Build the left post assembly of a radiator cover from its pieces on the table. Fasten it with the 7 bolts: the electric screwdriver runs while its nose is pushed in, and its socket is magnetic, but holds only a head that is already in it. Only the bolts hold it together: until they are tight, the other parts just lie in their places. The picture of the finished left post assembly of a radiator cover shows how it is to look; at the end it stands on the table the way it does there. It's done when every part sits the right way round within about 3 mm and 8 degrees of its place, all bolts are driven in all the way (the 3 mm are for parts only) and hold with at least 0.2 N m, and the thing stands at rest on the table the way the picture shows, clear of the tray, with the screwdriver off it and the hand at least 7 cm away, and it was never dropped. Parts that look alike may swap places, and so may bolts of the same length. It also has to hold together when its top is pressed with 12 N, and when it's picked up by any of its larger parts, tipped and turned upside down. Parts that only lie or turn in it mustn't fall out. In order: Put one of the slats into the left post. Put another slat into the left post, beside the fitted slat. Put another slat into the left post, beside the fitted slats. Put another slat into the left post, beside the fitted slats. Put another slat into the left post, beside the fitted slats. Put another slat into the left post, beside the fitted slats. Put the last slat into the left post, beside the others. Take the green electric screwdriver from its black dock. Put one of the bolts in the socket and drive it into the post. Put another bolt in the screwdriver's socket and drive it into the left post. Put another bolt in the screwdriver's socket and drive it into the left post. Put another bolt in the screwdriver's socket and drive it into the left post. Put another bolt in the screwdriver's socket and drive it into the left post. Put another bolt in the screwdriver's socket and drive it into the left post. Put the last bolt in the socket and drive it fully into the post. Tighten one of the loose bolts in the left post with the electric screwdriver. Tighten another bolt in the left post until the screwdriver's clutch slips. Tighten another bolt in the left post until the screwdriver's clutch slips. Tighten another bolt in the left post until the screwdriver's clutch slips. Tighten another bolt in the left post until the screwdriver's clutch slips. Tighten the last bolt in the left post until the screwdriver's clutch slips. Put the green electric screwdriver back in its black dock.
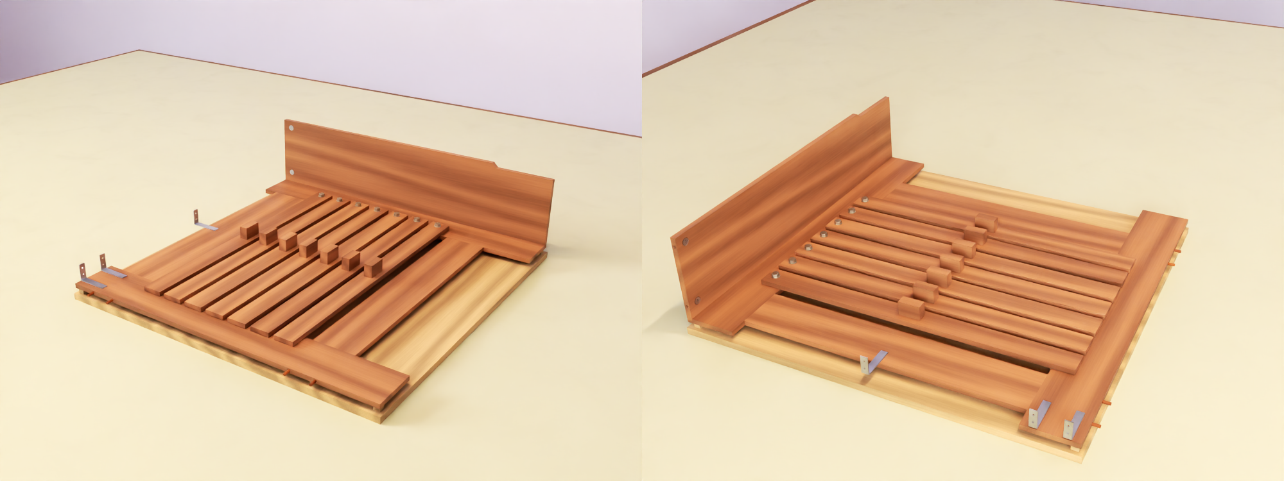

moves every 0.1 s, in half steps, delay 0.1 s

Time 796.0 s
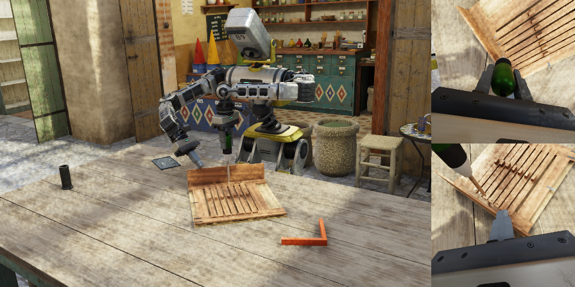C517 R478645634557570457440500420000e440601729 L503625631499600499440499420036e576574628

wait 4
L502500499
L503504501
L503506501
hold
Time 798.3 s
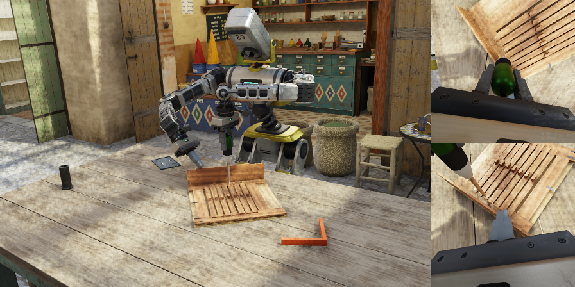C517 R478645634557570457440500420000e440601729 L504626631500600500439500420036e576575628

L505502497
hold
L503502501
L501502502
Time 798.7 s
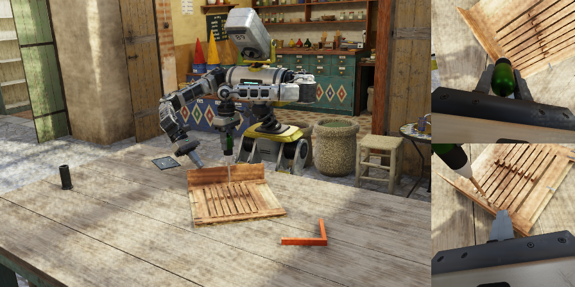C517 R478645634557570457440500420000e440601729 L504626631499600499440499420036e577575628

hold
L499506498
L499508498
L500508500
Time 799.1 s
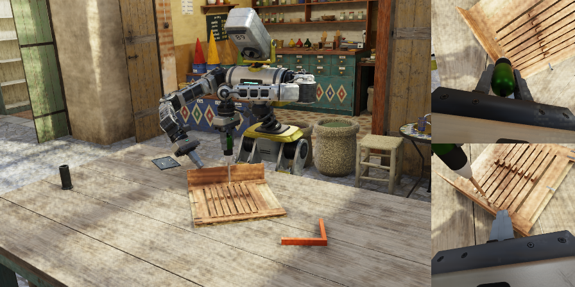C517 R478645634557570457440500420000e440601729 L504626631499600499440499420036e577575628

hold
hold
hold
hold
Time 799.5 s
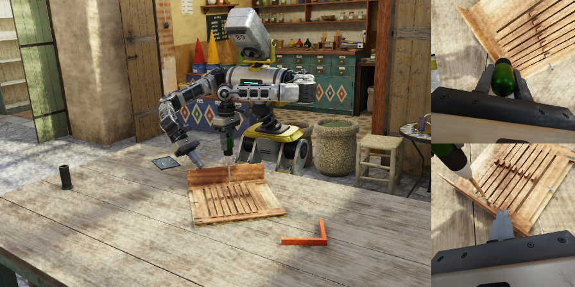C517 R478645634556570457440500420000e440601729 L504627632499600500440499420036e577575628

hold
hold
hold
L497500499
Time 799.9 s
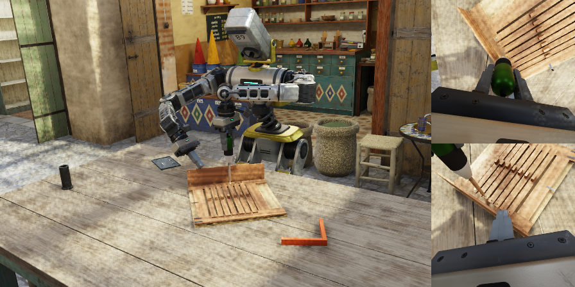C517 R478645634556570457440499420000e440601729 L504627631500600499440500420036e576575628

L497494499
L499492498
hold
hold
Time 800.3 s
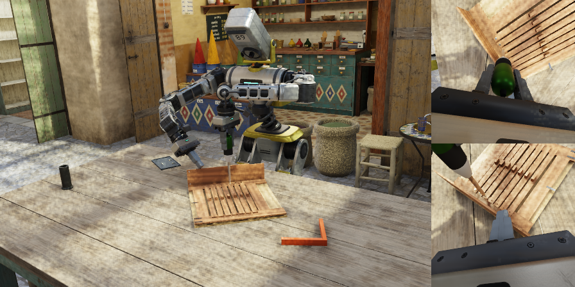C517 R478645634557570457440500420000e440601729 L504626631499600499440499420036e576575628

hold
L500498500
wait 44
L497498499
hold
L497500499
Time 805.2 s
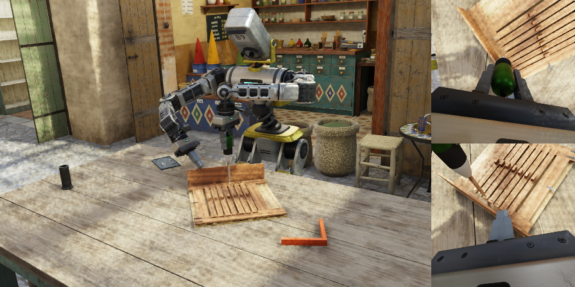C517 R478645634557570457440500420000e440601729 L504626631499600499440499420036e576575628

L499502498
L499504498
hold
hold
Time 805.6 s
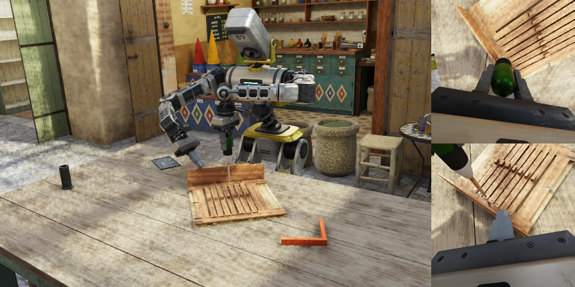C517 R478645634557570457440500420000e440601729 L504626631499600499440499420036e576575628

L498500501
L497500499
L498502497
L500500496
hold
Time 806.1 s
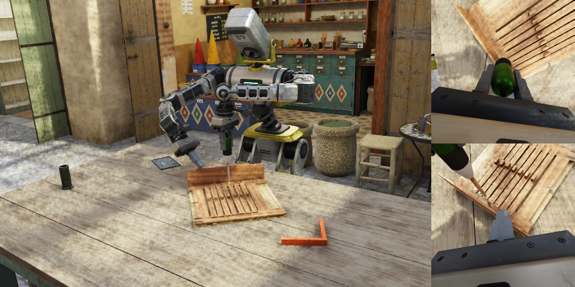C517 R478645634557570457440500420000e440601729 L503626631500600500440500420036e576575628

L503500498
L504500500
L502500503
hold
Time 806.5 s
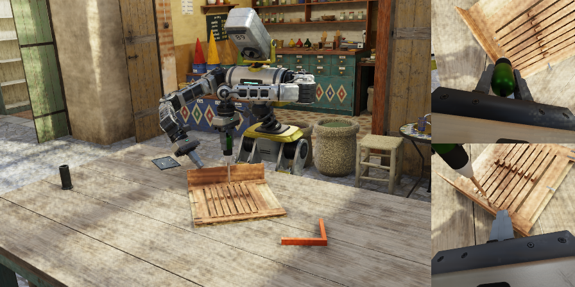C517 R478645634557570457440500420000e440601729 L504626631499600499440499420036e576575628

L498500504
L495500503
hold
L496500498
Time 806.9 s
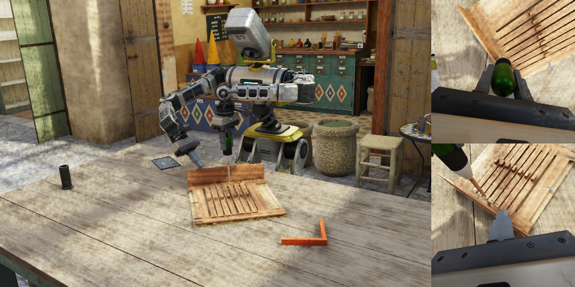C517 R478645634557570457440500420000e440601729 L503626632500600499440499420036e576575628

L498502497
L501502497
L502504499
L501506497
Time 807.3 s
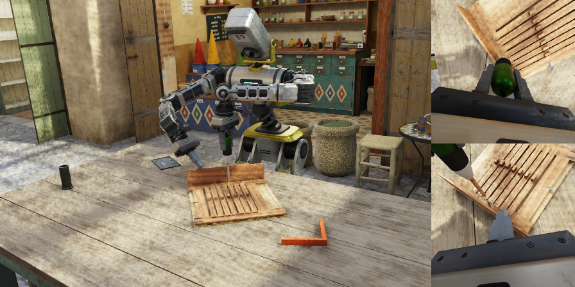C517 R478645634557570457440500420000e440601729 L503626631499600500440499420036e575575628

hold
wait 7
L500502500
L502496499
L501492497
